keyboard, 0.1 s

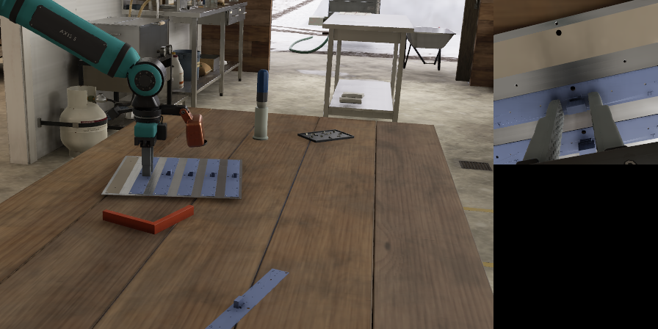R -224 480 1545, -1 100 1, -1 -1 100, 27. Base. Camera 502, 1 29 96, 100 -3 0

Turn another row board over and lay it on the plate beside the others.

> r2 x1
